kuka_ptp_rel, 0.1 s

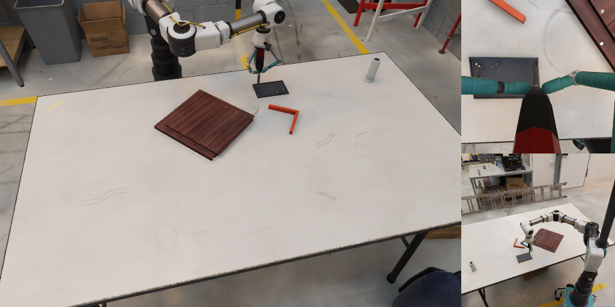R joints 83 39 -78 90 -106 100 44, 574 -175 853, 2 -14 -99, -100 -8 -1, 18, tips 0 -16 166, 12 5 167, -16 7 167. Torso joints 299. Base. Camera 903 -1390 1783, -23 61 -76, 93 36 1

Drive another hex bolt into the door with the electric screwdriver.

PTP_REL {A1 0.98, A2 -1.97, A3 -1.95, A4 0.51, A5 -1.63, A6 1.40, A7 -2.10}
GRIP(3.0)
SET_middle({middle_x 0.2, middle_y 0.0, middle_z -0.9})
